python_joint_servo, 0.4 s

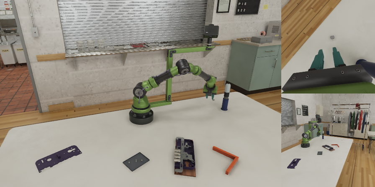R joints -59 54 42 83 -18 37 120, -46 582 58, -41 37 -83, 67 74 0, 32. Camera 1160 -344 725, -88 26 -40, 29 96 -2
arm.servo_j([-1.028, 0.940, 0.727, 1.441, -0.311, 0.642, 2.088])
arm.gripper.move(0.032)

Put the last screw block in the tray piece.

arm.servo_j([-1.103, 1.098, 0.787, 1.227, -0.504, 0.716, 2.179])
